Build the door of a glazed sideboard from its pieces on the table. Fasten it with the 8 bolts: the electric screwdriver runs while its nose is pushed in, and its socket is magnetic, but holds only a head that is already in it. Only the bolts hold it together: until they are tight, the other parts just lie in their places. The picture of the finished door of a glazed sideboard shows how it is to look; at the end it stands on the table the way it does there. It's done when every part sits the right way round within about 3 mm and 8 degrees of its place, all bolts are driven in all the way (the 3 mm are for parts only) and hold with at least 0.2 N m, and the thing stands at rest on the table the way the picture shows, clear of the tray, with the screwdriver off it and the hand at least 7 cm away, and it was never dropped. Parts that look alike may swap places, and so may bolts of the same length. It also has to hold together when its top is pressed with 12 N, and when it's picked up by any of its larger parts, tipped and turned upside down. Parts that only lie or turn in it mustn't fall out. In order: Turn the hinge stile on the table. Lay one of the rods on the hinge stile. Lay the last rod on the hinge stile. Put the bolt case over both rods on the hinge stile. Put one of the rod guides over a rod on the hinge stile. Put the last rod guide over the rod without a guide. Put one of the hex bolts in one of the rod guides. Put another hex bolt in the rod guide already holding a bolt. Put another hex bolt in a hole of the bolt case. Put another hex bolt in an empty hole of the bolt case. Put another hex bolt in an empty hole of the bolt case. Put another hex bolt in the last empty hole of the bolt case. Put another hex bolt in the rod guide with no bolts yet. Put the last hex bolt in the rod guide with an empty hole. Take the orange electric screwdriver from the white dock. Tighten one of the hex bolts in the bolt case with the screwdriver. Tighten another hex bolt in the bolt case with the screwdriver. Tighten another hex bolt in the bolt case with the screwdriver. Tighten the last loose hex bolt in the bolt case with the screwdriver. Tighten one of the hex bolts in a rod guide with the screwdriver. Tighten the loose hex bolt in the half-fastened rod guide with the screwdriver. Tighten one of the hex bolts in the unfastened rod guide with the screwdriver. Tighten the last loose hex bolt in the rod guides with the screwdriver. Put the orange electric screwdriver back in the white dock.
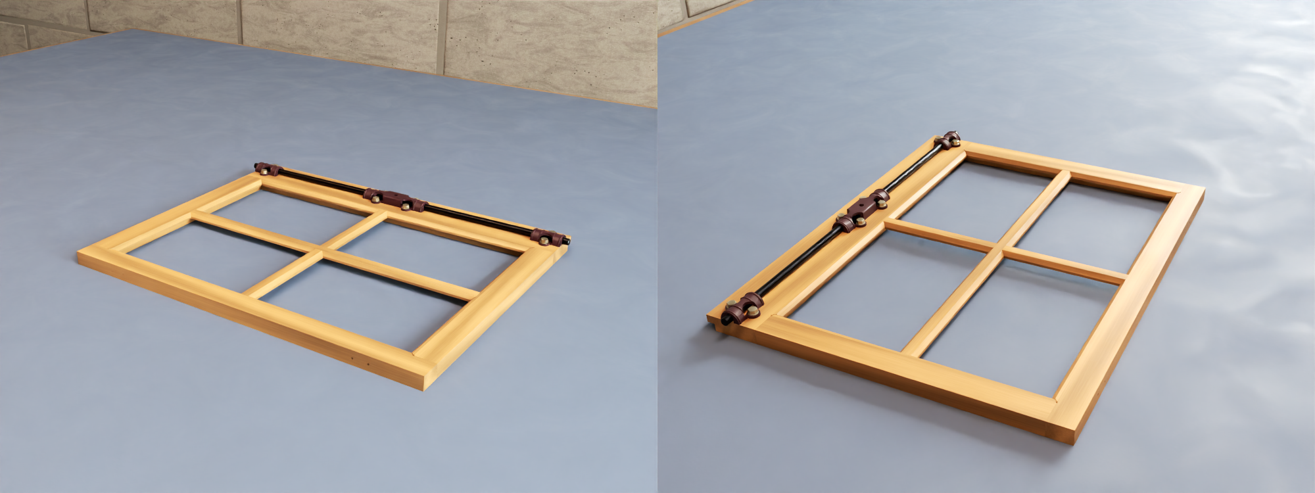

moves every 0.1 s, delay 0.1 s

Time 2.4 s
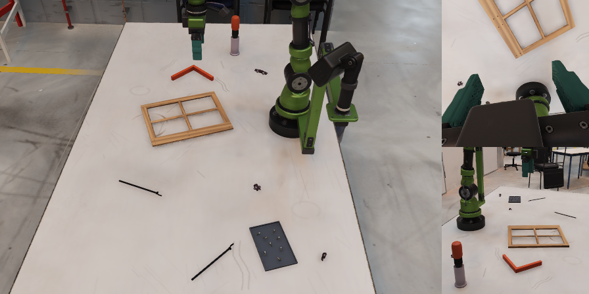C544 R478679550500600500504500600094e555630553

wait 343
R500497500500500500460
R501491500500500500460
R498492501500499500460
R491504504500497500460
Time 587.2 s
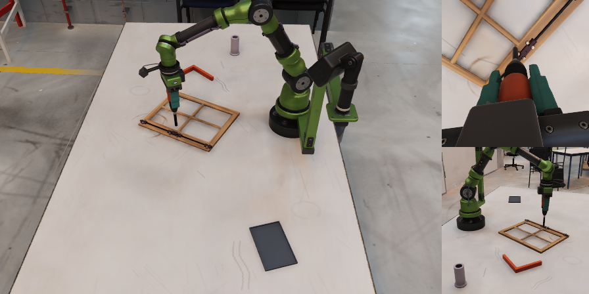C544 R453727543501600500536500407037e524640543

R491505493
R493506495
hold
hold
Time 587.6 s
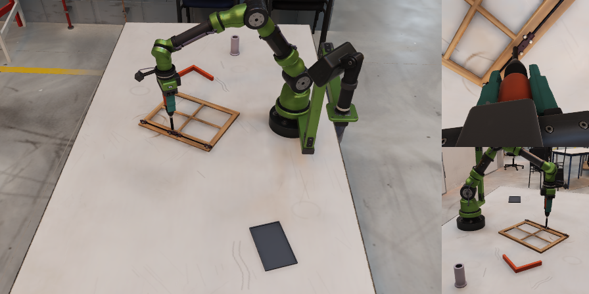C544 R450730540501600501536500407037e521642542

R500499500
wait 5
R500500501
R500501501
R500502501
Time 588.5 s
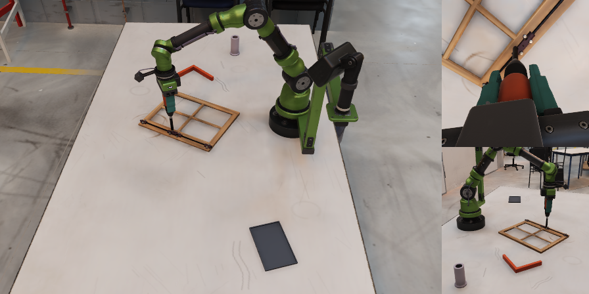C544 R450730541501600500536500407037e521642542

hold
R500502500
hold
hold
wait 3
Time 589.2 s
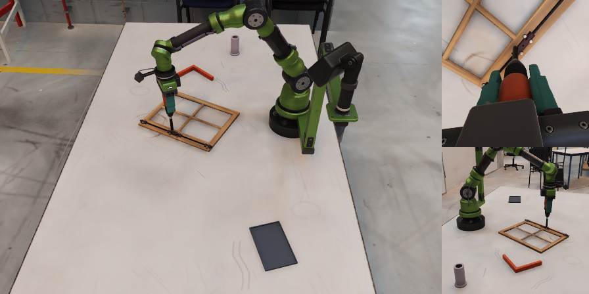C544 R450730540501600500536500407037e521642542

hold
hold
hold
R500501500
hold
hold
hold
R500502500
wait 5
Re501501493
hold
R500501500
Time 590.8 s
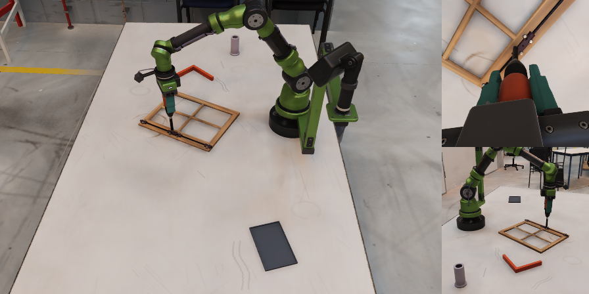C544 R450730540501600500536500407037e521643540

hold
R499501501
hold
hold
R500502500
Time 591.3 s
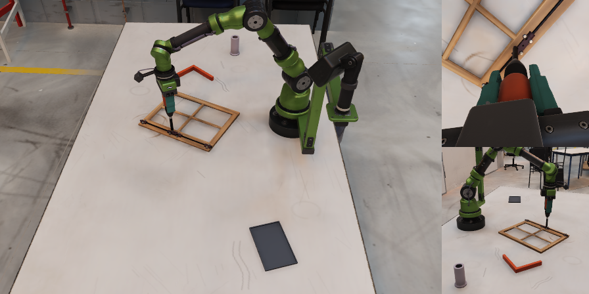C544 R450730541501600500536500407037e521643540

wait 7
R500501500
hold
hold
hold
hold
R500502500
hold
hold
hold
Re500501494
hold
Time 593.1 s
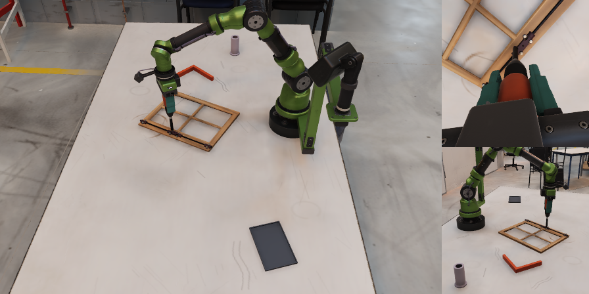C544 R450730540501600500536500407037e521643539

hold
hold
hold
hold
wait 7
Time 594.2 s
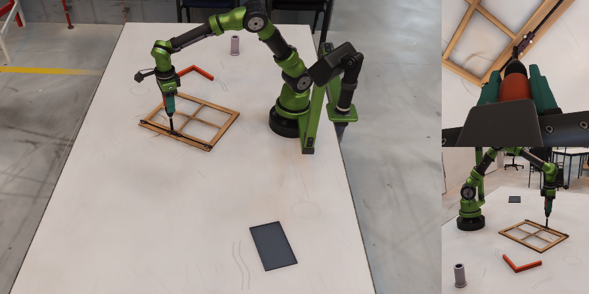C544 R450730540501600500536500407037e521643539

hold
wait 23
R499502500500495501500
R499502500500488501500
R499501500500482501500
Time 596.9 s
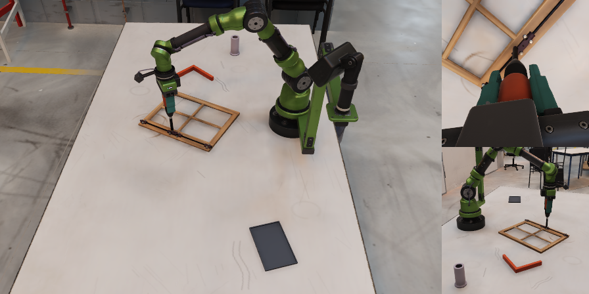C544 R450730540501600500541500409037e521643539

R499501500500480501500
R499501500500481501500
R500502500500481501500
R500502500500480501500
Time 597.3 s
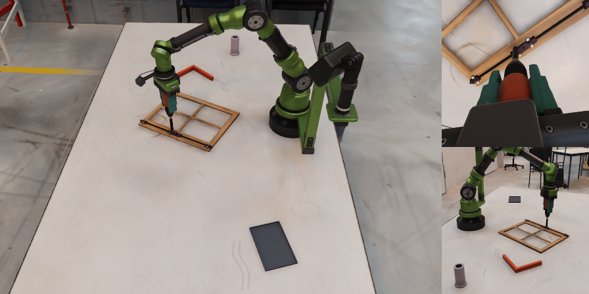C544 R450730540501600501564500423038e521643541

R499501500500480500500
R499500500500481500500
R500500500500481501500
R500500500500481501500
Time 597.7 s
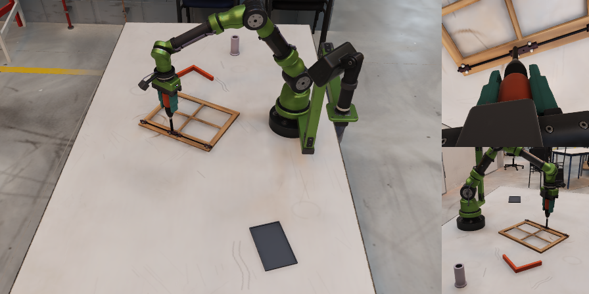C544 R450731540501600501584500445038e521642542

R499500500500481500500
R499500500500481500500
R500500500500481501500
R500500500500481501500
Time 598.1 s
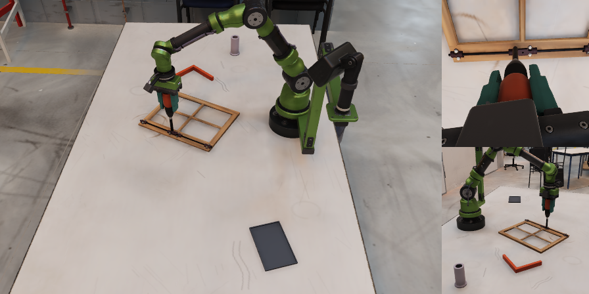C544 R450731540501600501596499471038e521642544

R500500500500481501500
R499500500500481500500
R499500500500481500500
R499500500500481501500
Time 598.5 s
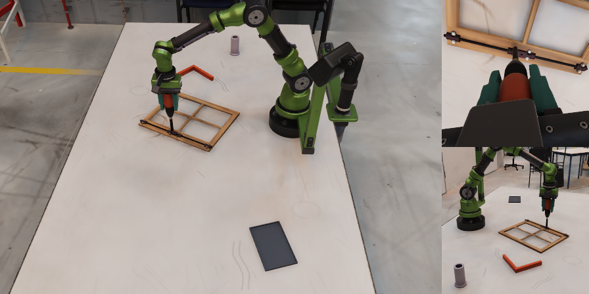C544 R450731540501600501600499500038e521642545

R500500500500481501500
R500500500500481501500
R500500500500481501500
R499500500500481500500
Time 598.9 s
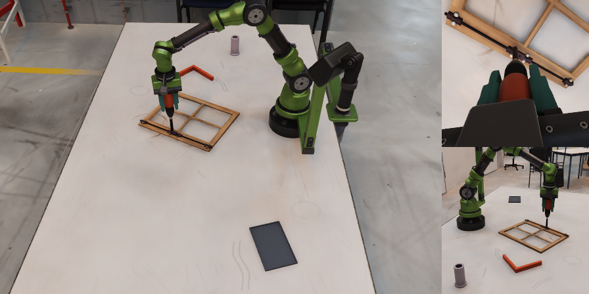C544 R450731540500600501596500528038e521642546

R499500500500481500500
R500500500500481501500
R500500500500482501500
R499500500500482500500
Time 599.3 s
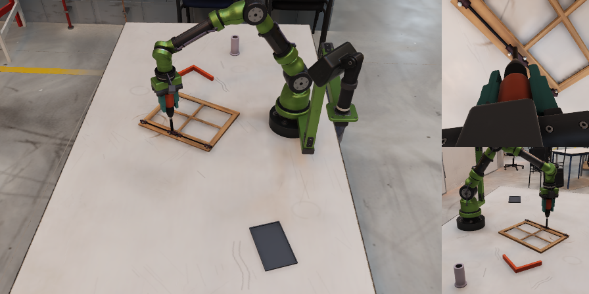C544 R450731540499600501584500555037e521642548

R499500500500481500500
R500500500500481501500
R500500500500481501500
R499500500500481501500
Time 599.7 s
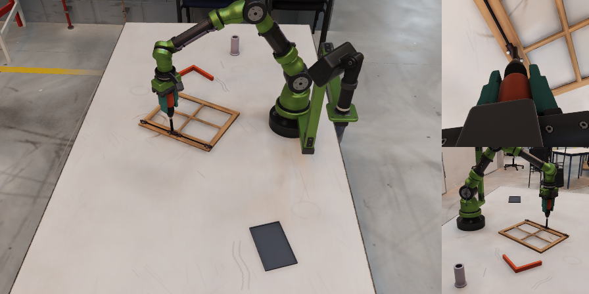C544 R450731540499600501565500576038e521642549

R499500500499481500500
R499500500500481501500
R500500499500481501500
R500500500500481501500
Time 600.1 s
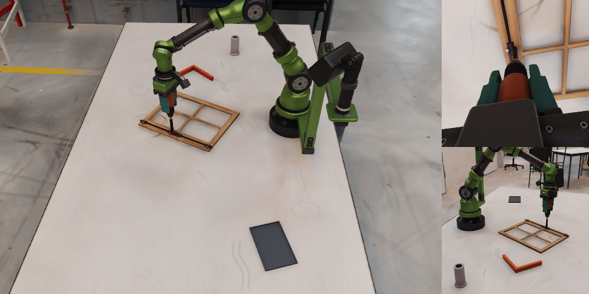C544 R450731540499600501541500591038e521642551

R500500500499482501500
R499500500499481501500
R499500499500481500500
R499500499500481500500
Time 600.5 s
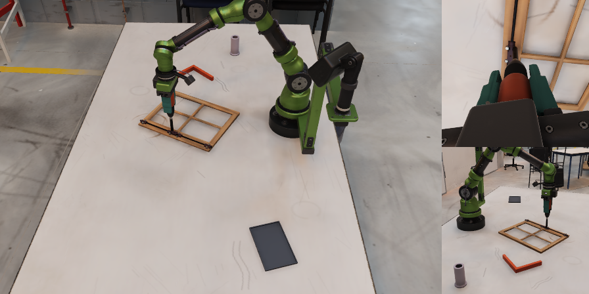C544 R450731540499600500513500599038e520642552

R500500500499481501500
R500500500499481501500
R500500499500482501500
R500500499500482500500
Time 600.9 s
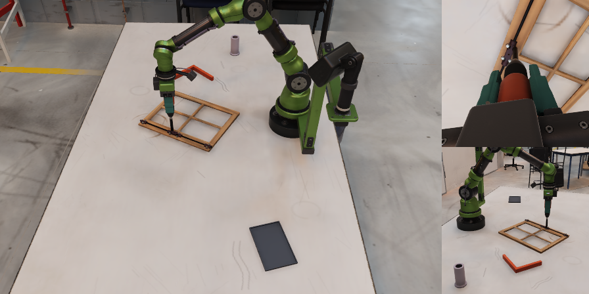C544 R450731540499600500484500599038e521642553

R499500500499481500500
R500500500499481500500
R500500500499481501500
R500500499500481501500
